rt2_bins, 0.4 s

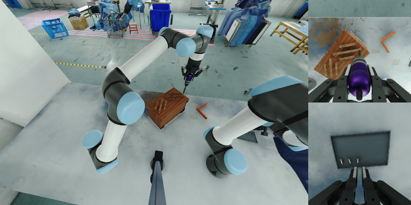R 357 -719 60, 1 3 -100, 18 98 3, 9. L 510 -144 390, 0 1 -100, 0 -100 -1, 35. Camera -87 11 856, 60 9 -80, 15 -99 0

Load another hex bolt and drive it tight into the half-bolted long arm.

0 128 127 126 126 129 129 226 128 128 128 128 128 128 178
